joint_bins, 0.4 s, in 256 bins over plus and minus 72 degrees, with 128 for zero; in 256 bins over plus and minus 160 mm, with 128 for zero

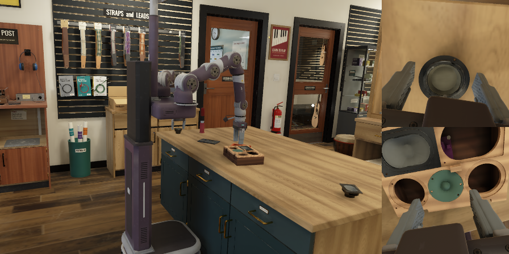R joints -4 65 -12 116 0 11 17, 439 -159 121, -1 0 -100, -21 -98 0, 69. L joints 52 83 22 25 -11 38 38, 396 664 48, 3 24 -97, 99 -13 0, 87. Torso joints 806. Base. Camera -633 -1663 554, 44 88 -19, 90 -44 3

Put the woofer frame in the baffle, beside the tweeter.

128 128 128 128 128 128 128 188 128 128 128 128 128 128 128 199 128 128 128 128
